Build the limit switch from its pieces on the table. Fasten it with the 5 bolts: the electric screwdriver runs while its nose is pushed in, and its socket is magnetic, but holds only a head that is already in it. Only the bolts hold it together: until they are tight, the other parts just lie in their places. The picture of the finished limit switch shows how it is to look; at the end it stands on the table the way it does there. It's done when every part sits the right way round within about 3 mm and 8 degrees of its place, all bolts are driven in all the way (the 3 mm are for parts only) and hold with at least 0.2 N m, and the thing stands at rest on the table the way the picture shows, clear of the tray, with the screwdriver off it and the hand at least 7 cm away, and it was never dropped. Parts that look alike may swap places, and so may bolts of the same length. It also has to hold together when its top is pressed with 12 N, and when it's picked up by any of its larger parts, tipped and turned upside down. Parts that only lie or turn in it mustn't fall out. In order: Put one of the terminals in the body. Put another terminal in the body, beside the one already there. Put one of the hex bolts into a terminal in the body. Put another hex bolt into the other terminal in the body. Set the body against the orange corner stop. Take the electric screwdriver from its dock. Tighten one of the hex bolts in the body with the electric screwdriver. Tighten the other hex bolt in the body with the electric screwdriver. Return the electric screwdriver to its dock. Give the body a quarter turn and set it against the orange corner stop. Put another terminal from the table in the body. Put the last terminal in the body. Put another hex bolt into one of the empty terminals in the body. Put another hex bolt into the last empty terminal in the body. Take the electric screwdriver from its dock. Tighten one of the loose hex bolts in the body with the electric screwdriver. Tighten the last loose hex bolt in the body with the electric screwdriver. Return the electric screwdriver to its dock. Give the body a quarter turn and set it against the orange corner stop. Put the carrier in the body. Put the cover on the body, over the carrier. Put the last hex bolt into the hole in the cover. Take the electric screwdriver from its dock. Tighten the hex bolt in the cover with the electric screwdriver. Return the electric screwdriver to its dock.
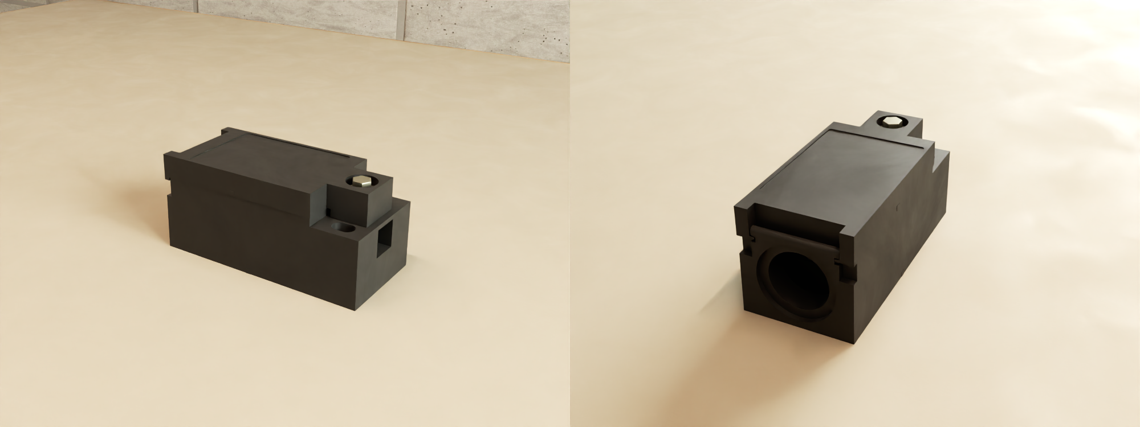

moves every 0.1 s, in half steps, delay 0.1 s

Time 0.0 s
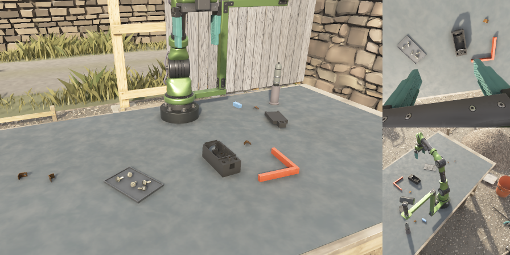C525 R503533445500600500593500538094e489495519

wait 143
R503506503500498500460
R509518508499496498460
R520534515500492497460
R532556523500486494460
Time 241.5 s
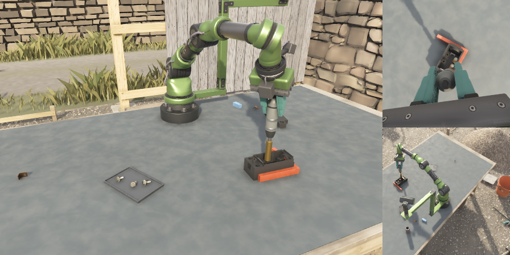C525 R554574429525590536584499445031e509530479

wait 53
R507500505
R514502514
R520508517
R518514516
R513518510
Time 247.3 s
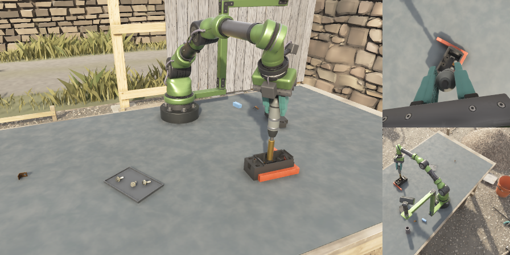C525 R557575431525590536584499445031e509528480

R505518503
R501516502
R500508500
R500504500
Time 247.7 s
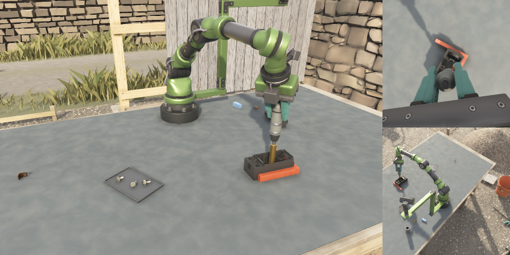C525 R558579432525590536584499445031e510527481

R500504500
R499504498
R496504498
R494504500
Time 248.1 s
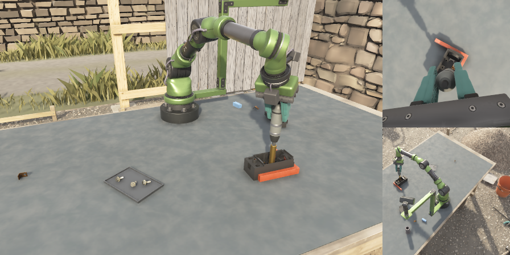C525 R558579432525590536584499445031e510527481

R494504500
R494504500
hold
R497500500
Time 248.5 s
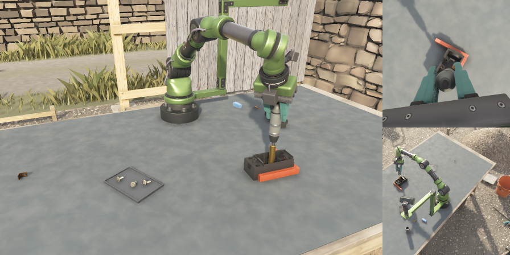C525 R558579432525590536584499445031e509527481

R497494500
R497486500
R499476498
R495474491
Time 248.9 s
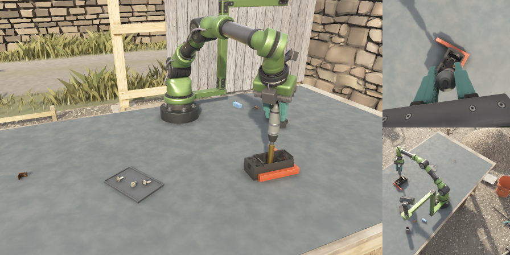C525 R557578432525590536584499445031e509527481

R491478486
R487486485
R488492486
R492496491
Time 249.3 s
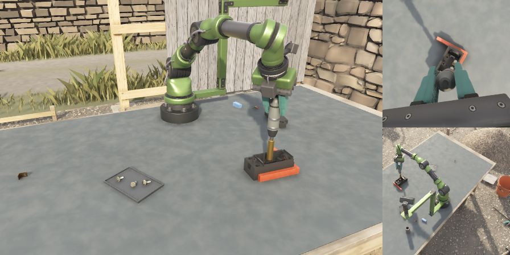C525 R555574430525590536584499445031e509529479

hold
hold
hold
hold
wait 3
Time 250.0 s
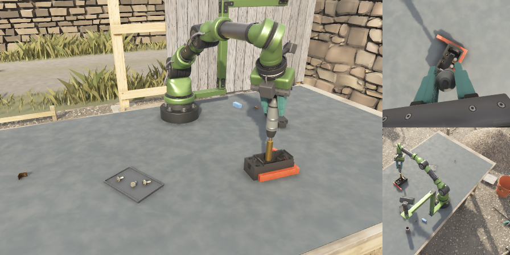C525 R554574429525590536584499445031e509531478

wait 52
R505500503
R512502508
R517508511
R516516510
R511518507
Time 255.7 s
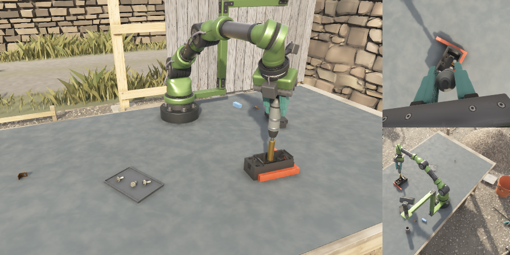C525 R557575430525590536584499445031e510530479

R506518500
R502514499
hold
R500500500500500500500
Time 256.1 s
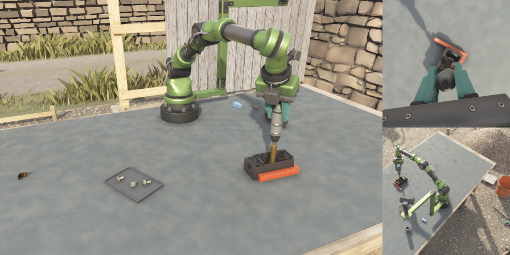C525 R558578431525590537584499445031e510530480

hold
hold
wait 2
R499500498
R497504500
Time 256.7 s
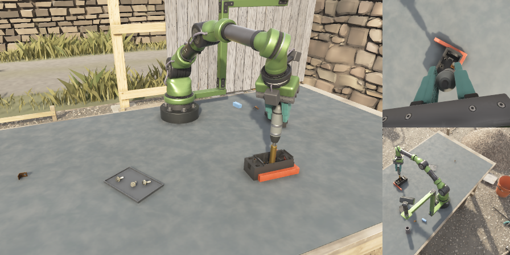C525 R558579431525590537584500445031e510530480

R498504501
R500502500
R500504500
R498506501
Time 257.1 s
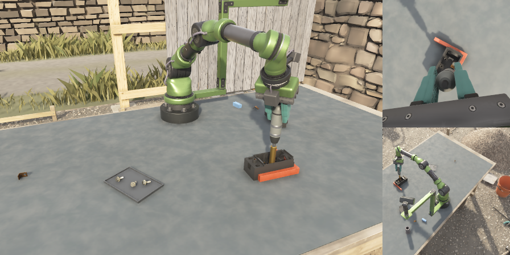C525 R558579431525590537584499445031e510529480

R498508501
R497510500
R498510501
R498510501
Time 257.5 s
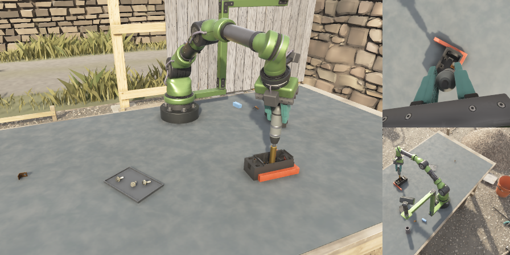C525 R558580431525590536584499445031e510529480

R498510501
R498510501
hold
hold
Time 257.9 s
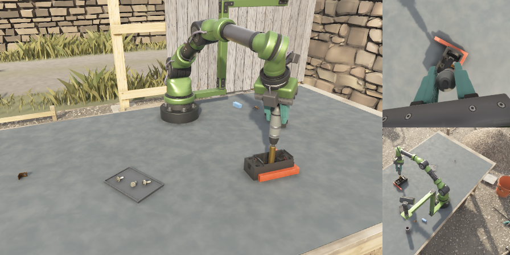C525 R558580431524590536584500445031e510529480

hold
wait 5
R504506499
R506506500
hold
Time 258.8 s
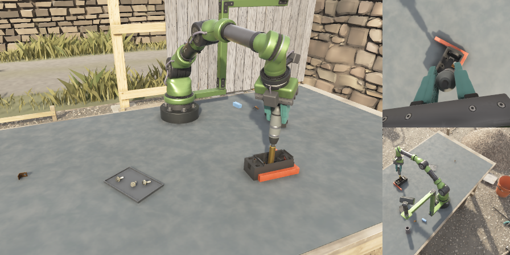C525 R558580431524590537584500445031e510529480

R504506502
hold
R503506503
R501508502
R500508500
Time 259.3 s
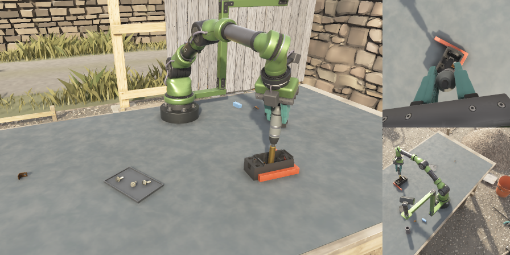C525 R558580431524590536584500445031e510529480

hold
R500508497
hold
R503508497
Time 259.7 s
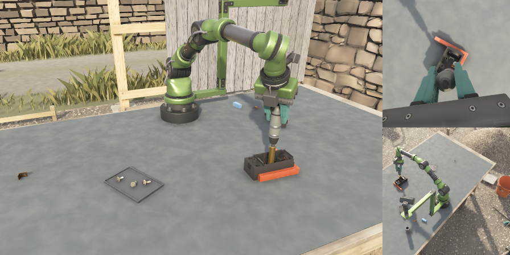C525 R558580431524590537584500445031e510529480

hold
R504508499
R504508499
hold
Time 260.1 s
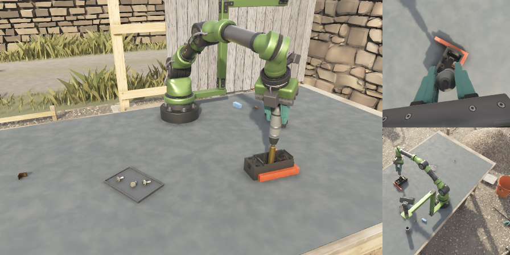C525 R558580431524590537583500445031e510530480

R503508500
hold
hold
hold
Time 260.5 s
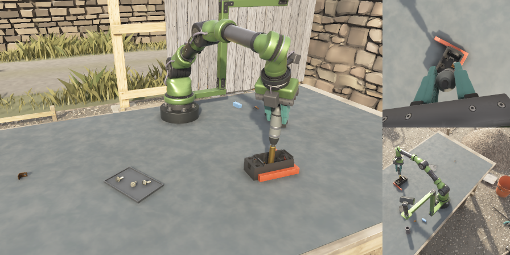C525 R558580431524590537583500445031e510530480

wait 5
R502504499
R502500499
R502498499
R502496499
R502494499
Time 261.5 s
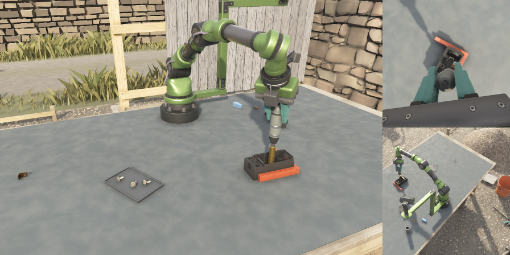C525 R558580431524590537584500445031e510530480

R502490499
R500482500
R497476500
R492476496
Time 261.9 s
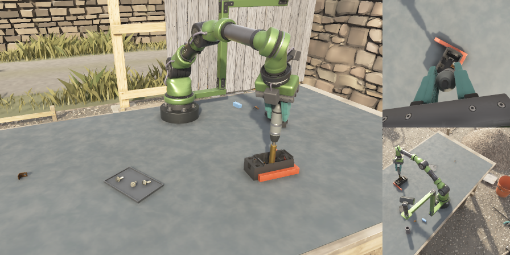C525 R558578431525590537584500445031e510530480

R485480494
R482488491
R482494491
R488498495
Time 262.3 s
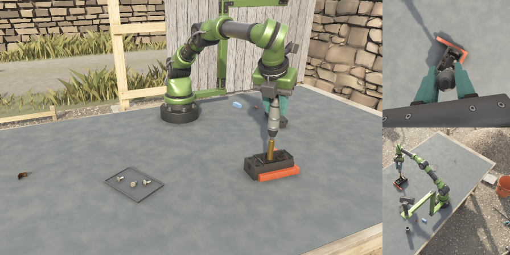C525 R555574430525590537584499445031e509530479

hold
hold
hold
hold
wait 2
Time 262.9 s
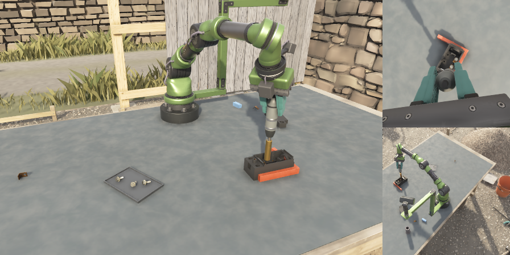C525 R554574429525590537584499445031e509530479

hold
R500498500
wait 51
R505500503503500500500
R512502508504500502500
R515508508508500504500
R514514504510500502500
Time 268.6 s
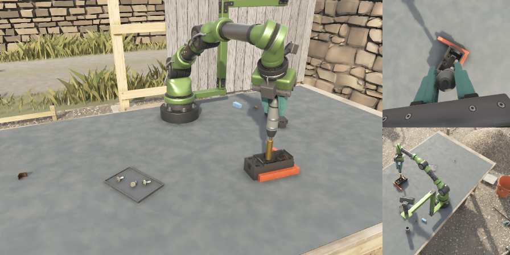C525 R556574430524589539584502445031e510532478

R510520499507500502500
R507520499
R503514500
R500506503
